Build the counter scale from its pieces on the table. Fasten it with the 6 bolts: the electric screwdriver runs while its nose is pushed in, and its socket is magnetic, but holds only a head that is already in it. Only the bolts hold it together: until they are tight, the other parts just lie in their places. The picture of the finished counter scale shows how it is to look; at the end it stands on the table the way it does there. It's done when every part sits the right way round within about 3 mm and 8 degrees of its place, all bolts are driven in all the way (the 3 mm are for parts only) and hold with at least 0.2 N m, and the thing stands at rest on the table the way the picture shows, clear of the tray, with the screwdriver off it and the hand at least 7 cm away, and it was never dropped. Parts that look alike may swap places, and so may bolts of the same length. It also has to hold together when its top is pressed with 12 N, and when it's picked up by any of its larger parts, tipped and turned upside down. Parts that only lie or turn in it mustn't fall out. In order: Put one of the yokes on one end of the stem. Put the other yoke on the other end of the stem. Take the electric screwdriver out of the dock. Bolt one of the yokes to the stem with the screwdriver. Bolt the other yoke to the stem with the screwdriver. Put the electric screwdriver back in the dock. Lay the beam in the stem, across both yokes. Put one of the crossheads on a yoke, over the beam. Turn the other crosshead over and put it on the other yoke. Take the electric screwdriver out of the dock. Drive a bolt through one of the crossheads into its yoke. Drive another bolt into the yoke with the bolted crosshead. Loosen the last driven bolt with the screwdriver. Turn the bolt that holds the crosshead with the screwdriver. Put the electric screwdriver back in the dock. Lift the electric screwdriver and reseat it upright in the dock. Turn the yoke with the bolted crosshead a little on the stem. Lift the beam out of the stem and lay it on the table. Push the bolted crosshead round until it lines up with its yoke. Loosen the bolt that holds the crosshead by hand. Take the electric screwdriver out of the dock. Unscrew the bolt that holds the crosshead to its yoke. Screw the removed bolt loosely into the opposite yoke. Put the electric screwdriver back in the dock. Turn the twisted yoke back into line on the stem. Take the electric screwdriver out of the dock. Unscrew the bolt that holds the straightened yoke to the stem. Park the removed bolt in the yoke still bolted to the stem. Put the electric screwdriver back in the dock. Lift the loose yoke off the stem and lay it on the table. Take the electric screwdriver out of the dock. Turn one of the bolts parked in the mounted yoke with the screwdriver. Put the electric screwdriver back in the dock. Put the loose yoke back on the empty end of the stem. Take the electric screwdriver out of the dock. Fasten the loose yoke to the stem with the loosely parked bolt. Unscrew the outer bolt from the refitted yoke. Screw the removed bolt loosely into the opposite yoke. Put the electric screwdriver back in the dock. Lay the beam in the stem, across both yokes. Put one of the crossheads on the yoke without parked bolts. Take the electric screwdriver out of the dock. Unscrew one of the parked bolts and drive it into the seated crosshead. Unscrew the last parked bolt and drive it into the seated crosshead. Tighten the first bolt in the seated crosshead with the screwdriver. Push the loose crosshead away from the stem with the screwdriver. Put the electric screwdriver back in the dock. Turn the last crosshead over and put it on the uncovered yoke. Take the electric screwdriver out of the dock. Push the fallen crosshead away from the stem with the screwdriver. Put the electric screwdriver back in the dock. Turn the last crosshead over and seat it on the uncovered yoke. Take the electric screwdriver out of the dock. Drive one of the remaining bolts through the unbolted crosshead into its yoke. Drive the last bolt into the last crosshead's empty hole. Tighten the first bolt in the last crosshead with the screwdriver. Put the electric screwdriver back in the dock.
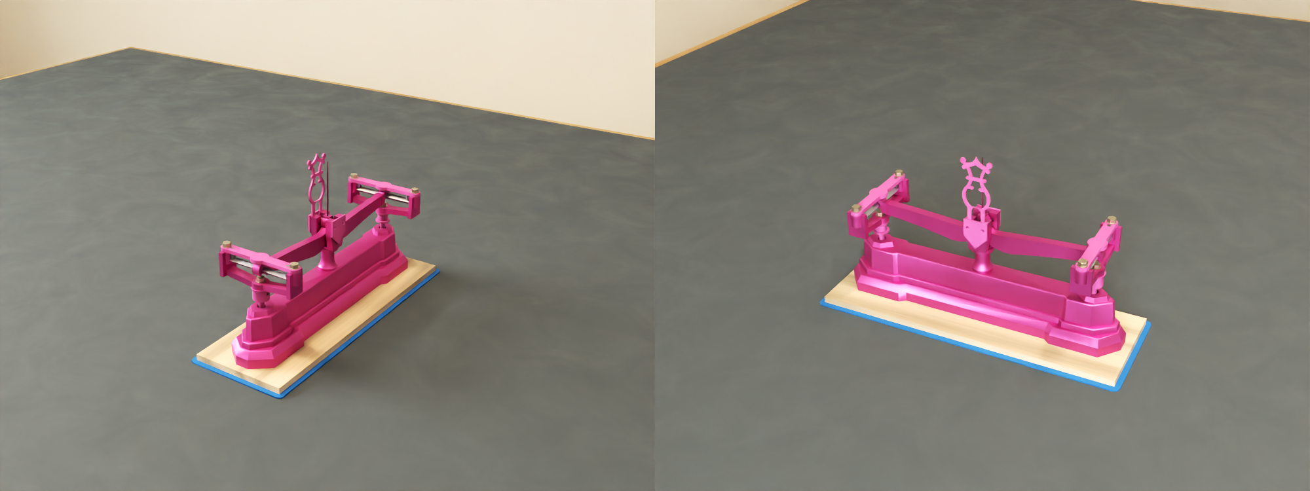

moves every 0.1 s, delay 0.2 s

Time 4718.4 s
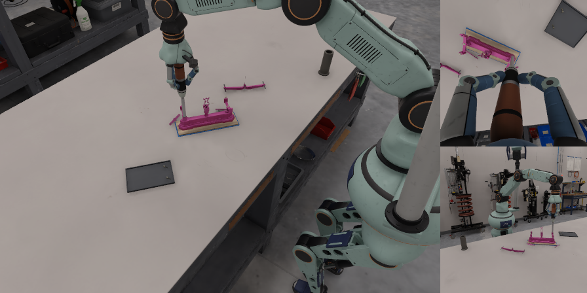C546 R465658464500600502403500474022t500476645i514508644m484508644e547580435

R502499499500455500500t498528485
R502499499500456500500t498528485
R502499499500456500500t498528485
R502498500500456500500t498528485
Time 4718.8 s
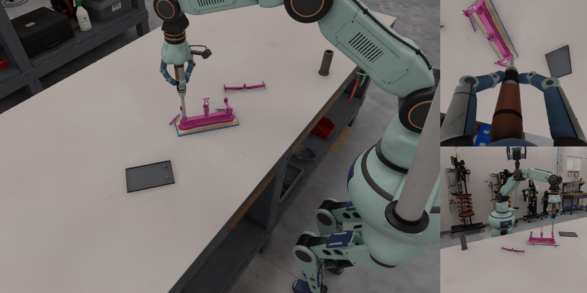C546 R466658463498600501448500415022t500476645i514508644m484508644e548578435

R502498500500456500500t498528485
R502499501500456500500t498529484m531475470
R502499501500462500500t498528485
R502498500500471500500t498528485m530476472
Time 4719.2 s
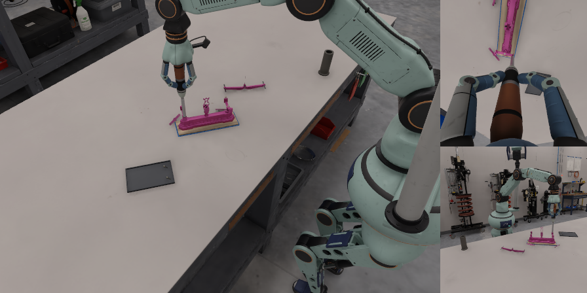C546 R467658464498600500512500401022t500476645i514508644m485508644e548577435

R501498500500484500500t498528485m529476472
R500499500500494500500t498528485i480487485m530476472
Rt498529484m530476471
Rt498529484
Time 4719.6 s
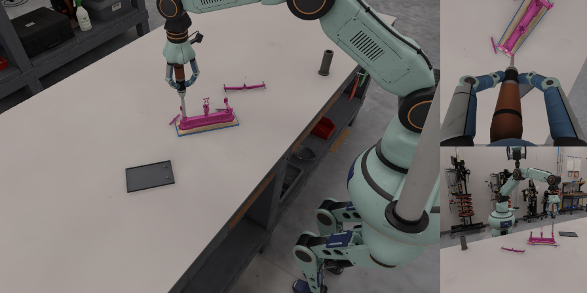C546 R467658464498600499539500408022t500476645i514508644m485508644e549577436

Rt498528485
Rt498528485
Rt498528485
Rt498528485m530475471
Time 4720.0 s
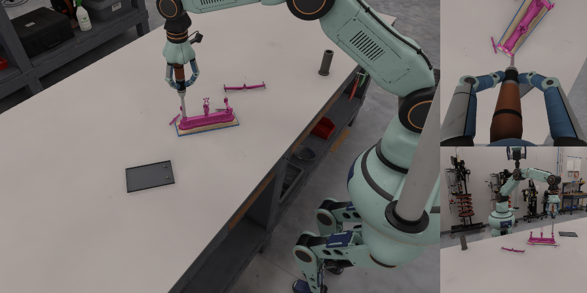C546 R467658464498600499540500408022t500476645i514508644m485508644e549577436

Rt498529485
Rt498528485
Rt498528485
Rt498529484
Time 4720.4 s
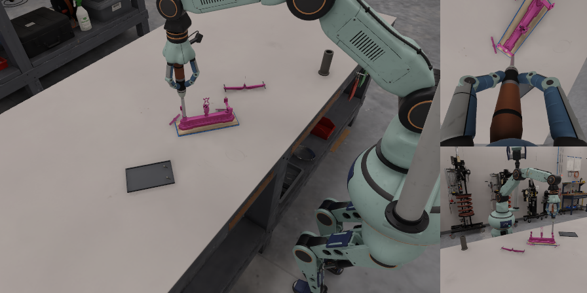C546 R467658464498600499540500408022t500475645i514508644m485508644e549577436

Rt498529484
Rt498529485
Rt498528485m529476472
Rt498528485
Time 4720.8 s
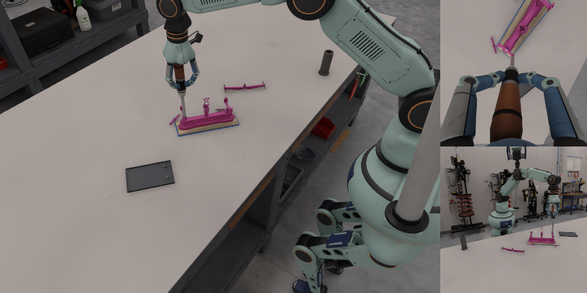C546 R467658464498600499540500408022t500475645i514508644m485508644e549577436

Rt498529484m530475471
Rt498529484
Rt498529484
Rt498528485m529476472
